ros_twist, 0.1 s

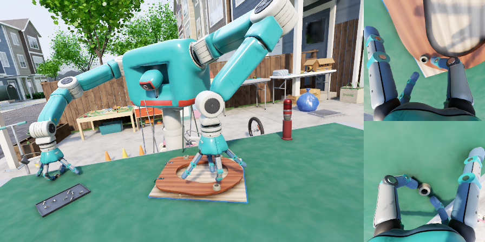R 536 -237 5, 0 0 -100, -86 -50 0, 38, tips 0 -26 111, 94 0 110, 0 25 111, -96 0 109. L 336 429 74, -1 0 -100, -70 -71 1, 37, tips 0 26 123, 95 0 110, 0 -25 123, -93 0 112. Base. Camera 791 682 382, -76 -60 -25, -59 80 -12

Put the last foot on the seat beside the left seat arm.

right_twist: {linear: {x: -0.002, y: -0.009, z: -0.009}, angular: {x: 0.00, y: 0.00, z: 0.00}}
right_gripper: {position: 0.038}
right_thumb: {thumb_x: 0.000, thumb_y: 0.000, thumb_z: 0.000}
right_index: {index_x: 0.000, index_y: 0.000, index_z: 0.000}
right_middle: {middle_x: 0.000, middle_y: 0.000, middle_z: 0.000}
right_ring: {ring_x: 0.000, ring_y: 0.000, ring_z: 0.000}
left_twist: {linear: {x: 0.000, y: 0.000, z: 0.000}, angular: {x: 0.00, y: 0.00, z: 0.00}}
left_gripper: {position: 0.037}
left_thumb: {thumb_x: 0.000, thumb_y: 0.000, thumb_z: 0.000}
left_index: {index_x: 0.000, index_y: 0.000, index_z: 0.000}
left_middle: {middle_x: 0.000, middle_y: 0.000, middle_z: 0.000}
left_ring: {ring_x: 0.000, ring_y: 0.000, ring_z: 0.000}
cmd_vel: {linear: {x: 0.000, y: 0.000}, angular: {z: 0.00}}
